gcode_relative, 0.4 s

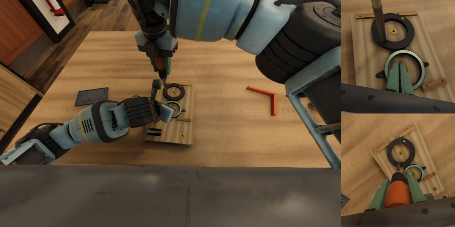R 554 35 191, 4 -9 -99, -38 -92 7, 37. L 484 15 49, 58 -33 -75, -50 -87 1, 2. Base. Camera 199 0 475, 51 1 -86, 1 -100 0

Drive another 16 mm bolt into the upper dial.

T1 G91 G1 X-3.7 Y-2.4 Z-0.3 A0.4 B-0.2 C27.0 S0.2
T2 G91 G1 X0.0 Y0.0 Z0.0 A0.0 B0.0 C0.0 S0.0
